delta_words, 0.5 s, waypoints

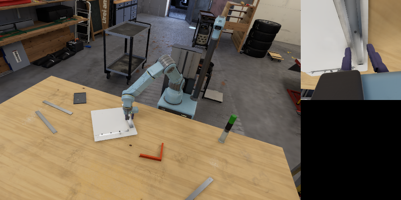R -61 900 989, 0 100 -1, 94 0 33, 36. Base. Camera 1691, 7 58 81, 99 -12 0

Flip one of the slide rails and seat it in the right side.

R down 11 away 2 tipaway 1
